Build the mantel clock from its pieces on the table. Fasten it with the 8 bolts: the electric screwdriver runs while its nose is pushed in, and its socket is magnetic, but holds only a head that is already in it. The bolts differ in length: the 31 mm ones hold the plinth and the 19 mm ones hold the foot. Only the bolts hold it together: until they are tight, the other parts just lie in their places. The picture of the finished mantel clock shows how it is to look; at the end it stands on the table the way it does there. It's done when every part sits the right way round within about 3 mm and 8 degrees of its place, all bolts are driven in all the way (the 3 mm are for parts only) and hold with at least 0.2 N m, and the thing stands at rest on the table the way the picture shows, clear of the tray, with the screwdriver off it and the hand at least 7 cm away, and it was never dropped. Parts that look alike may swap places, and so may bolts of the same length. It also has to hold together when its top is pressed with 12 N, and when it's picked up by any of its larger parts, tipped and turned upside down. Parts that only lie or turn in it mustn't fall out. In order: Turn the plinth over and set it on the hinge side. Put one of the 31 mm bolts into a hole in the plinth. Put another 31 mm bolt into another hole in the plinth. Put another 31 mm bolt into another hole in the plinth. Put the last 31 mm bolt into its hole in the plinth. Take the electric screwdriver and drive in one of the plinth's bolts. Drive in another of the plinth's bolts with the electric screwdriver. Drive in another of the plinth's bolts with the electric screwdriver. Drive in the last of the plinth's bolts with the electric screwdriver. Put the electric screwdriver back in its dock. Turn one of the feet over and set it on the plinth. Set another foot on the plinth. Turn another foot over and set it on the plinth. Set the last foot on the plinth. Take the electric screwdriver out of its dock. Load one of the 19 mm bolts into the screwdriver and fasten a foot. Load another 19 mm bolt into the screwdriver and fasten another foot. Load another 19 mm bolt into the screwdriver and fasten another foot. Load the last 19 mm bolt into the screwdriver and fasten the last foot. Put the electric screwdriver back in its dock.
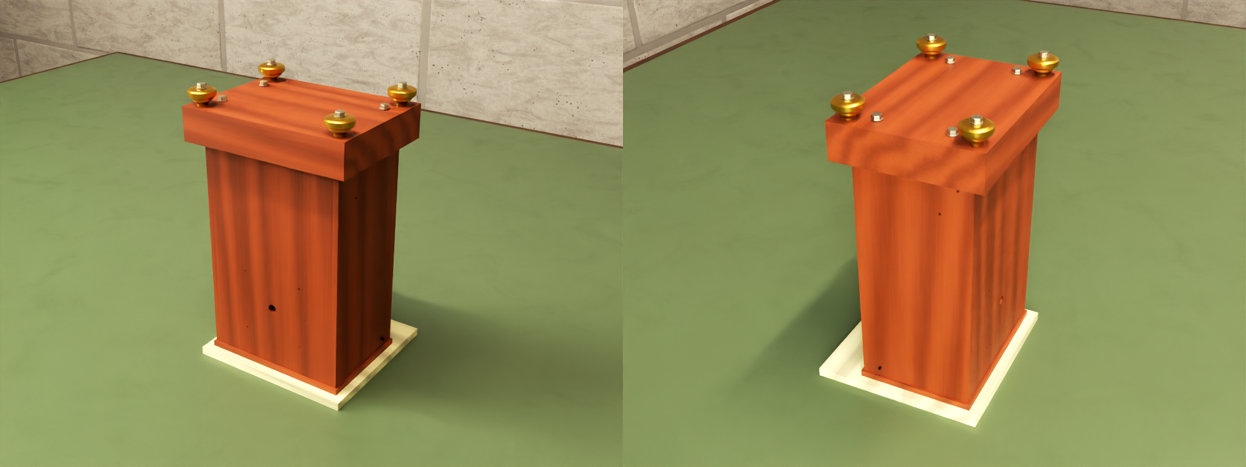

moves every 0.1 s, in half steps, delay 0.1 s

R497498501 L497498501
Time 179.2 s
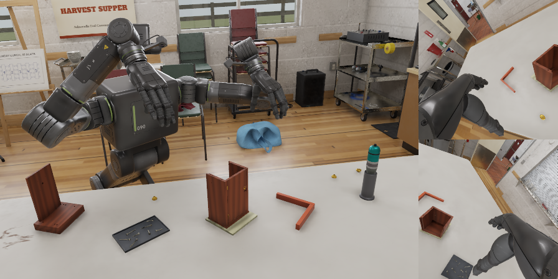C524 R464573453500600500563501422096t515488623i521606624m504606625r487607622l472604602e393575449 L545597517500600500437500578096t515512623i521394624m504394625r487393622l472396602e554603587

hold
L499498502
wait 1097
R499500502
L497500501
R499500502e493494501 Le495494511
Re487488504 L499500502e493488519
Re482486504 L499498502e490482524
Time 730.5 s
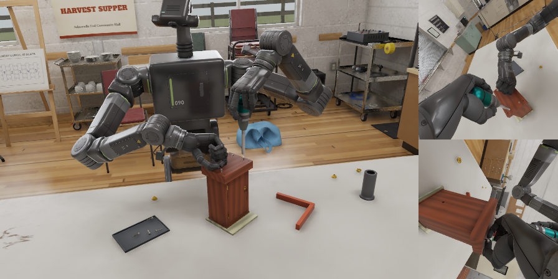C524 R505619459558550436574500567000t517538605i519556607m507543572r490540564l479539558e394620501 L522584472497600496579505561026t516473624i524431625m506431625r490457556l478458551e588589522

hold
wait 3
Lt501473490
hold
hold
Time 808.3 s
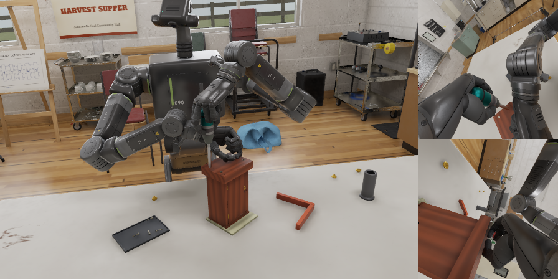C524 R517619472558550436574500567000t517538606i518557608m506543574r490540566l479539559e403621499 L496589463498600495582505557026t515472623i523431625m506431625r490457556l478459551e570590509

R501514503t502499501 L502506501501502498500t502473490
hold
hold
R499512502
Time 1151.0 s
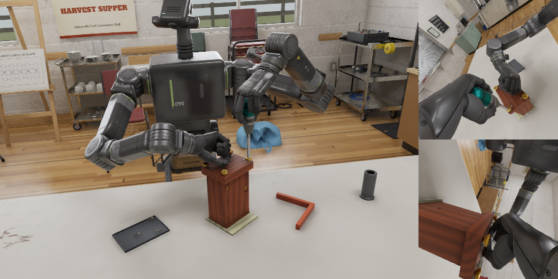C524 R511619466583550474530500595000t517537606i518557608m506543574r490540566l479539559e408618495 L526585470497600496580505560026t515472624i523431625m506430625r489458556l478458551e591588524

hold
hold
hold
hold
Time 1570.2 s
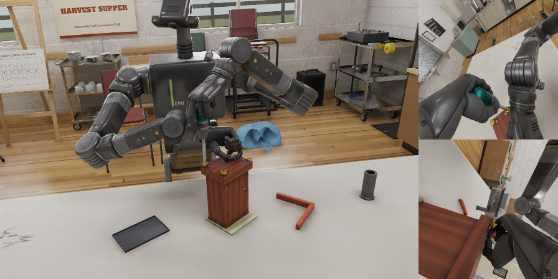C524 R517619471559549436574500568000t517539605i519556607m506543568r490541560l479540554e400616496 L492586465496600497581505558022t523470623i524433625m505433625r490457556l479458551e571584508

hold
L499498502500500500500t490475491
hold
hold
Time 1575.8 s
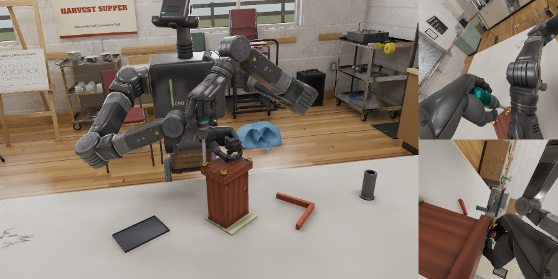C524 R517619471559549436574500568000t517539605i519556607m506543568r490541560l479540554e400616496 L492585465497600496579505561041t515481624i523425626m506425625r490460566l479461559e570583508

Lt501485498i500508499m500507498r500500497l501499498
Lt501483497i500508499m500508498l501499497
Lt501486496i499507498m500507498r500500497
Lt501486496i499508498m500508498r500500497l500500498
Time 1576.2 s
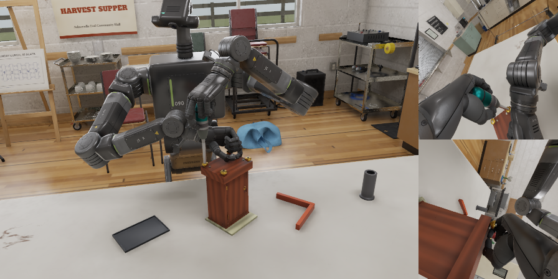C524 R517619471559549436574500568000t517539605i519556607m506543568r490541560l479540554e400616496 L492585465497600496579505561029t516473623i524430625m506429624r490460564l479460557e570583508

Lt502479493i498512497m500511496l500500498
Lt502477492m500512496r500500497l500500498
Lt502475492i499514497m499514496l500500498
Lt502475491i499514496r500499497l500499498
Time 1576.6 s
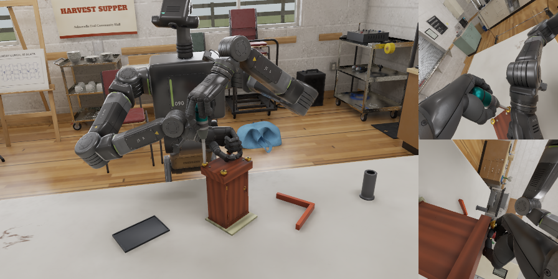C524 R517619471559549436574500568000t517539605i519556607m506543568r490541560l479540554e400616496 L492585465497600496579505561027t516472623i523431625m506430624r490460561l479460555e570583508

Ll500499498
Lt502474491r500499498l500499498
Lr500499498
Ll500499499
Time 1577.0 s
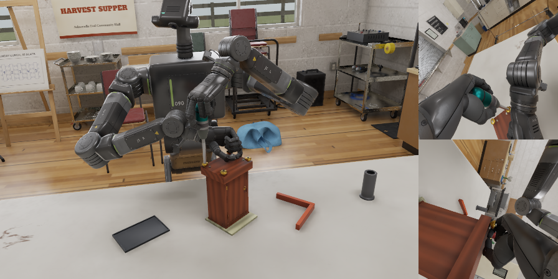C524 R517619471559549436574500568000t517539605i519556607m506543568r490541560l479540554e400616496 L492585465497600496579505561026t516473624i524433625m506431625r490459558l479459552e570583508

L499498502r500499499
Lr500499499
hold
hold
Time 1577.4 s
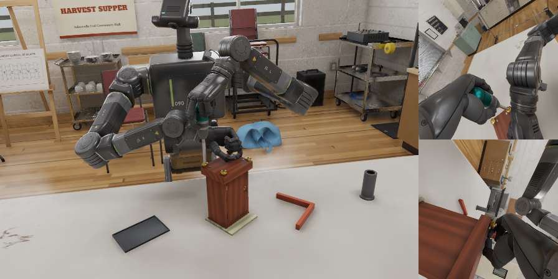C524 R517619471559549436574500568000t517539605i519556607m506543568r490541560l479540554e400616496 L492585465497600496579505561026t516473624i524433625m506431625r490458556l479458551e570583508

hold
hold
hold
hold
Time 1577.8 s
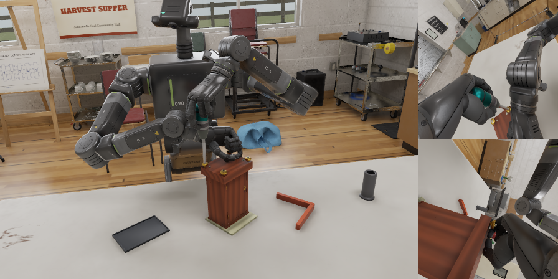C524 R517619471559549436574500568000t517539605i519556607m506543568r490541560l479540554e400616496 L492585465497600496579505561026t516473624i524433625m506431625r490457556l479458551e570583508

hold
hold
hold
hold
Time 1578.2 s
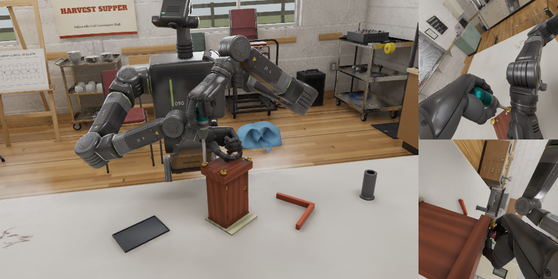C524 R517619471559549436574500568000t517539605i519556607m506543568r490541560l479540554e400616496 L492585465497600496579505561026t516473624i524433625m506431625r490457556l479458551e570583508

hold
Lt501474491
hold
hold
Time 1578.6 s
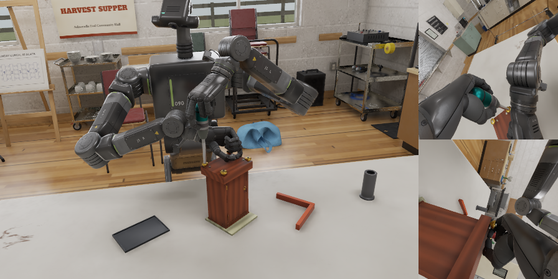C524 R517619471559549436574500568000t517539605i519556607m506543568r490541560l479540554e400616496 L492585465497600496579505561026t516473624i524433625m506431625r490457556l479458551e570583508

hold
hold
hold
hold
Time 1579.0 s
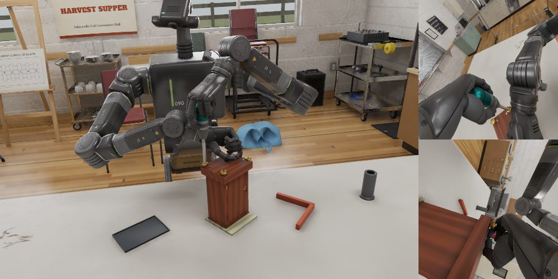C524 R517619471559549436574500568000t517539605i519556607m506543568r490541560l479540554e400616496 L492585465497600496579505561026t515473624i524433625m506431625r490457556l479458551e570583508

Lm500513495
hold
hold
hold
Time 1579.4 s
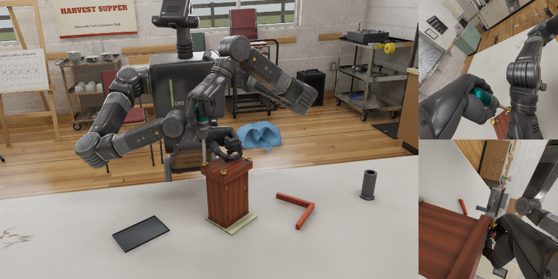C524 R517619471559549436574500568000t517539605i519556607m506543568r490541560l479540554e400616496 L492585465497600496579505561026t515473624i524433625m506431625r490457556l479458551e570583508

hold
hold
hold
hold
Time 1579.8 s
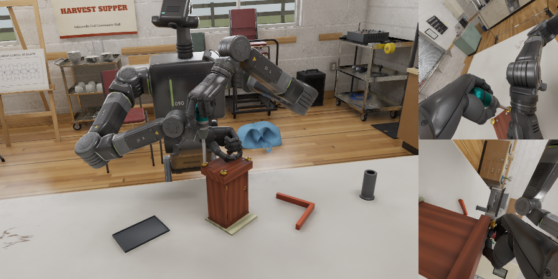C524 R517619471559549436574500568000t517539605i519556607m506543568r490541560l479540554e400616496 L492585465497600496579505561026t515473624i524433625m506431625r490457556l479458551e570583508

hold
hold
hold
hold
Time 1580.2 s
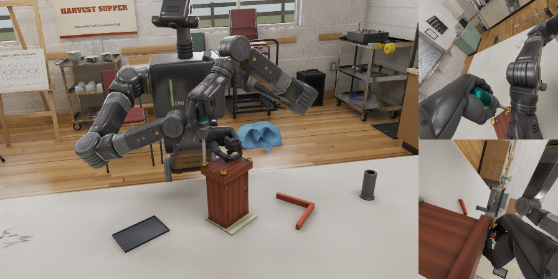C524 R517619471559549436574500568000t517539605i519556607m506543568r490541560l479540554e400616496 L492585465497600496579505561026t515473624i524433625m506431625r490457556l479458551e570583508

hold
hold
hold
hold
hold
hold
hold
hold
Li498513496
hold
hold
Lt502473490
hold
hold
hold
hold
hold
hold
hold
hold
Lm500513495
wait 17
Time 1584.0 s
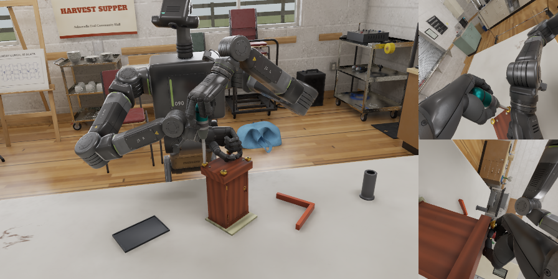C524 R517619471559549436574500568000t517539605i519556607m506543568r490541560l479540554e400616496 L492585465497600496579505561026t515473624i524433625m506431625r490457556l479458551e570583508

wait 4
Lt503473490
hold
hold
Li497513496
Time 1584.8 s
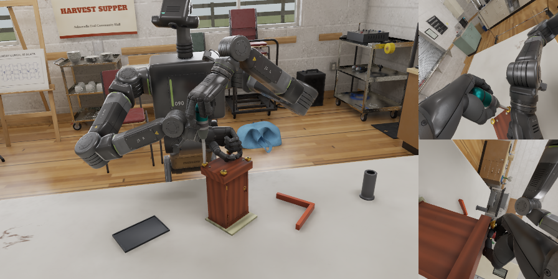C524 R517619471559549436574500568000t517539605i519556607m506543568r490541560l479540554e400616496 L492585465497600496579505561026t516473624i524433625m506431625r490457556l479458551e570583508

hold
hold
hold
hold
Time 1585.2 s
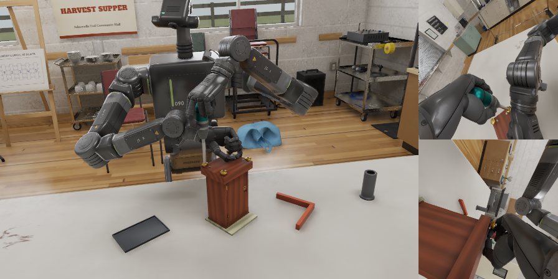C524 R517619471559549436574500568000t517539605i519556607m506543568r490541560l479540554e400616496 L492585465497600496579505561026t516473624i522432625m506431625r490457556l479458551e570583508

L499492502
L499484502
L502466501t501474490
L506446501
R499506502 L526442498499498502500i499513496
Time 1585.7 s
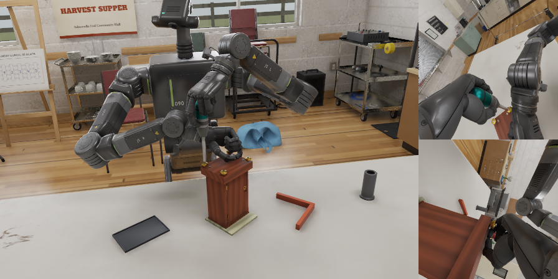C524 R517619471559549436574500568000t517539605i519556606m506543568r490541560l479540554e400616496 L492582465497600496579505561026t516473624i522432625m506431625r490457556l479458551e570582507

R499502502 L553450493
R495488502 L581466492500496500500t501474491
R490470502501502503500 L598480494500494500500
R470458498504504505500t500498501i500501501m500500506r500499506l500499505 L605490497500494500500
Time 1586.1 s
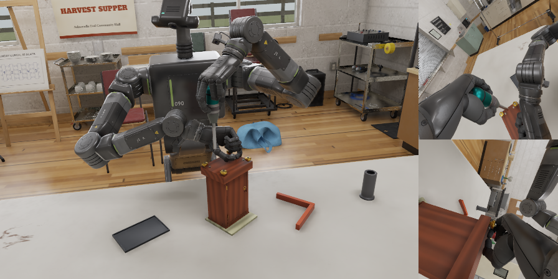C524 R517618471558550436574501568000t518539605i519555607m506543568r490541560l479540554e400615495 L503573463496600496578505562026t516473624i523432625m506431625r490457556l479458551e574577510

R440460494510504507500 L607496501501492498500
R513508505496498498500m500500506 L466496505500502500500
R545524509492496494500t500499501l500500502
Li499512497
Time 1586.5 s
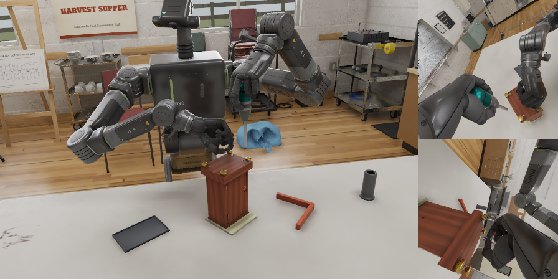C524 R513613471556552436574501567000t518538606i519556607m506543573r490540565l479539559e397612495 L516572463495600496576506565026t515473624i523433625m506431624r490457556l479458551e580578514

hold
hold
R494496504502502501500 L512496504
R432472497512508508500 L590498504500492500500
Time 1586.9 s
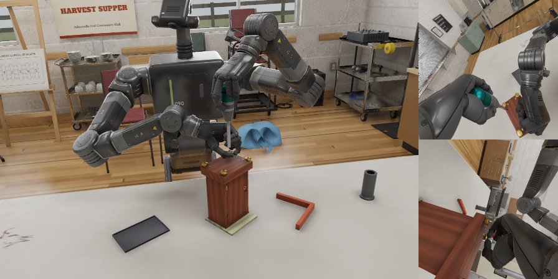C524 R516615471558551436574501567000t518537606i519556607m506543575r490540566l479539560e400614495 L510572463496600496577506564026t515473624i523433625m506431624r490457556l479458551e577577512

R365444487523514516500 L674502506500486500500
R355448489528516519500 L683506511500486500500
R379472494527514518500 L639510513501490498500
R394490493525514517500 L608514513501492498500
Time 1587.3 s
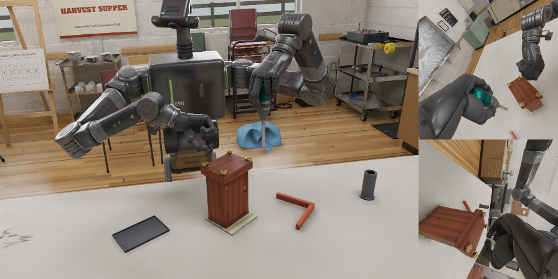C524 R494608469547564439579499561000t518537606i519556607m506543575r490540566l479539560e384605497 L539573463496600496572506569026t515473624i524433625m506431624r490457556l479458551e591581524

R397494490523514516500 L599516513501494498500e542506555
R399498491521512515500 L598516514499494497500
R402502495521512515500 L599516517
R411510502519510512500 L601516522500498500500
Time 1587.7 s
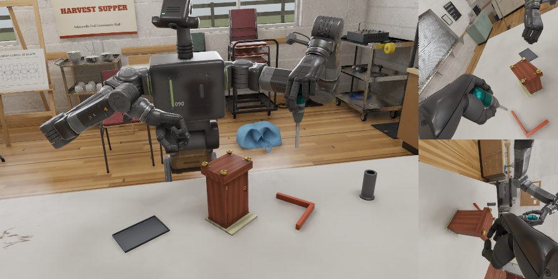C524 R469607468532580448586499552000t518537606i519556607m506543575r490540566l479539560e368598505 L564578466497600495568505573026t515473624i524433625m506431624r490457556l479458551e602583539

R424516508515508510500 L599518526500498500500t503473490
R440512507510506507500 L598522528
R454504506506504505500 L599524530
R471500503 L597526530
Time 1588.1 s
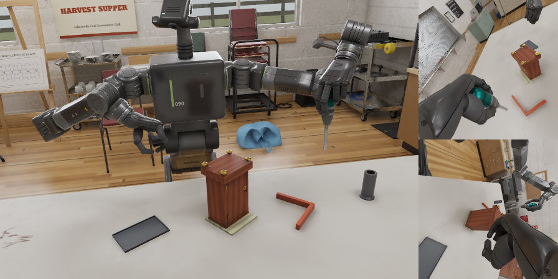C524 R455610469525586454588500547000t518537606i519556607m506543575r490540566l479539560e361596511 L584582471497600495567505574026t515473624i524433625m506431624r490457556l479458551e606585547

R482498500 L596528531
R491498500 L593532534
L590534535
L586538537i498513496
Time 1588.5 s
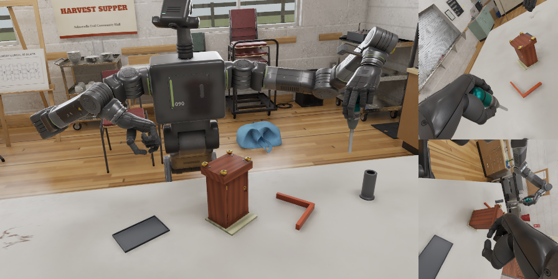C524 R451610469523587456588500547000t518537606i519556607m506543575r490540566l479539560e359596514 L605589477497600496567505574026t515473624i524433625m506431625r490457556l479458551e609585556

L584542538e508496533
L572544535
L554546530
L532544521
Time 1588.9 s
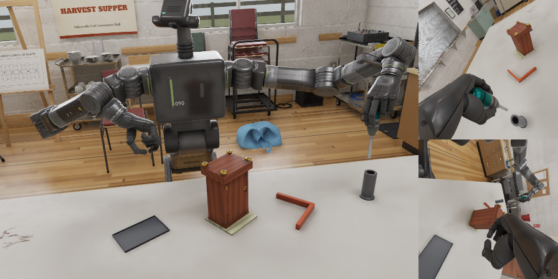C524 R451610469523587455588500547000t518537606i519556607m506543575r490540566l479539560e359595514 L623599485497600495567505574026t515473624i523433625m506431624r490457556l479458551e611585563

L514536512
L504522505
L499510502
L497502501
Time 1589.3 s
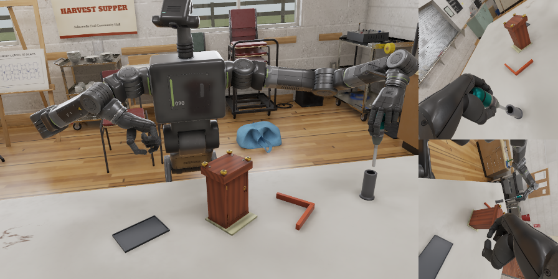C524 R451610469523587456588500547000t518537606i519556607m506543575r490540566l479539560e359595514 L628608488498600496567505574026t515473624i523433625m506431624r490457556l479458551e611587566

hold
hold
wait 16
L496500503502500501500
L495506502
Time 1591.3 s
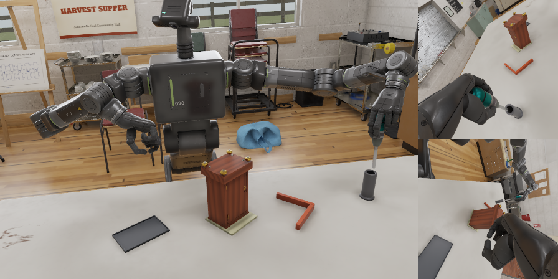C524 R451610469523587456588500547000t518537606i519556607m506543575r490540566l479539560e359595514 L628609487498600496567505574026t515473624i523433625m506431624r490457556l479458551e611587566

L494522499504500502500
L496536500503502504500
L496548500
L496552503502500501500
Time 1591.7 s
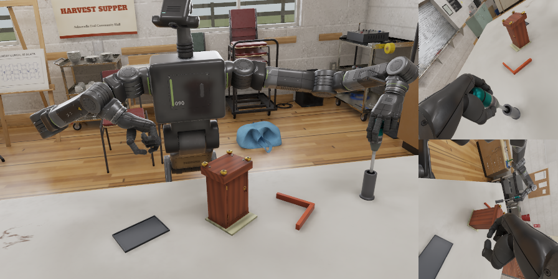C524 R451610469523587456589500547000t518537606i519556607m506543575r490540566l479539560e359595514 L628616487495600498568504573026t515473624i523433625m506431624r490457556l479458551e611589567

L498550504
L496550503
L497542501
L497532501
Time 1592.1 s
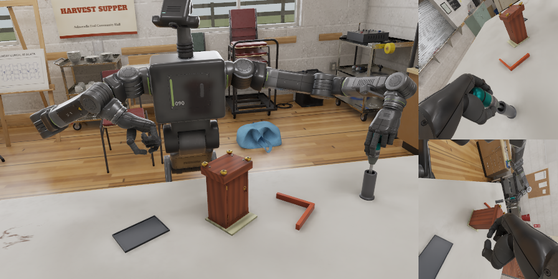C524 R451610469523587456588500547000t518537606i519556607m506543575r490540566l479539560e359595514 L627626487495600499568504574026t515473624i523433625m506431624r490457556l479458551e611592568

L497518501
L497508501e502496505
Re498494499 L499500502498500499500
hold
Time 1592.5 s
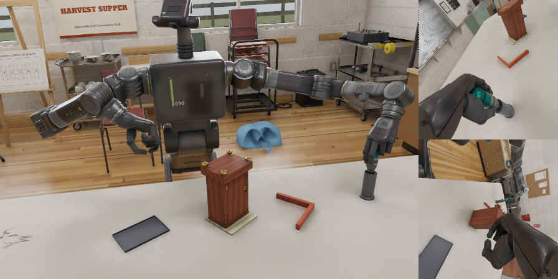C524 R451610469523587456589500547000t518537606i519556607m506543575r490540566l479539560e359596514 L627632487495600499568504573026t515473624i523433625m506431624r490457556l479458551e611593569

hold
hold
hold
L497496501
L497500501
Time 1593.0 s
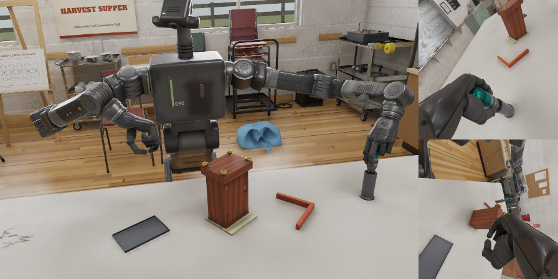C524 R451610469523587456588500547000t518537606i519556607m506543575r490540566l479539560e359595514 L628632487496600498568504573026t515473624i523433625m506431624r490457556l479458551e611592569

L497504501
L497506501
L497504501
L500504500
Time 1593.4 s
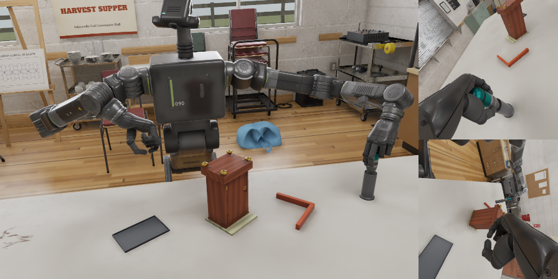C524 R451610469523587456588500547000t518537606i519556607m506543575r490540566l479539560e359595514 L628634487496600499568504573026t515473624i523433625m506431624r490457556l479458551e611593569

L500502500
hold
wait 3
L497496501t502479493i498510497m500510497
Lt501492498i499504499m500504499
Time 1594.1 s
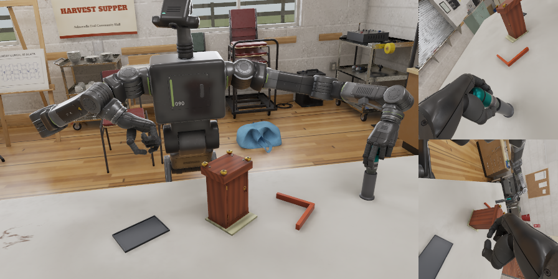C524 R451610469523587456589500547000t518537606i519556607m506543575r490540566l479539560e359595514 L628635487496600498568504573026t516473624i523433625m506431624r490457556l479458551e611593569

Lt500501500i500499500m500499500
Lt500501500m500499500
Lt500501500i500498500m500498500
Lt500501500i500498500m500498500
Lt500506500i500495500m500495500r500500501l500500501
Lt499513500i500490500m500490500r500500503l500502504
